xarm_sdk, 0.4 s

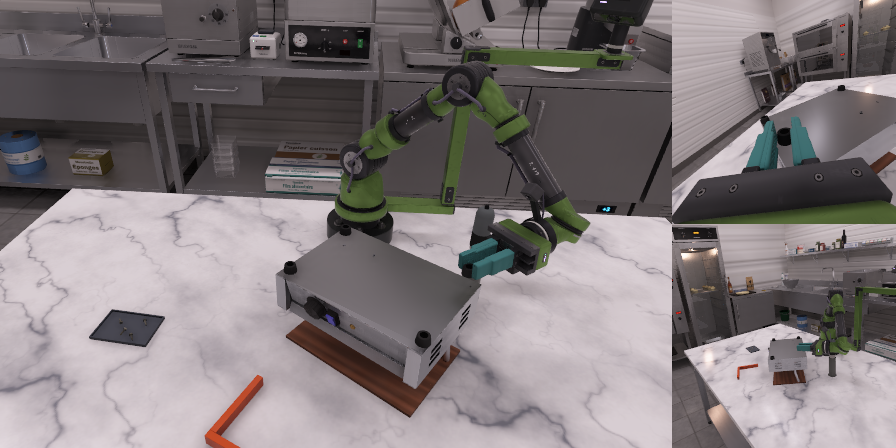R 399 182 214, 53 -85 -7, -85 -53 -4, 22. Camera 1017 -8 666, -85 -4 -53, -6 100 2
arm.set_servo_cartesian([398.6, 181.9, 214.2, -150.0, -85.1, -88.1])
arm.set_gripper_position(200)

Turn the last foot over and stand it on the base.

arm.set_servo_cartesian([388.2, 192.7, 193.4, -177.6, -86.8, -58.4])
arm.set_gripper_position(156)
